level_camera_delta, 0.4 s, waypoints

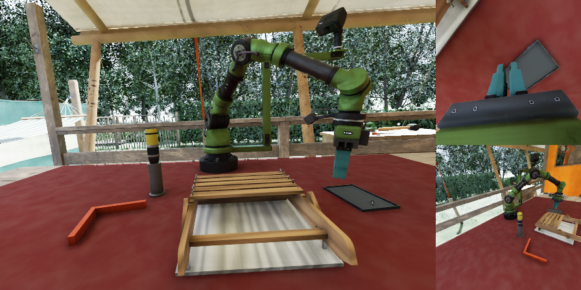R 305 167 501, -9 100 4, 48 1 88, 12. Camera 243, -1 16 99, 100 5 0

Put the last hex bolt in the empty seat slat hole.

R533511498504432520500
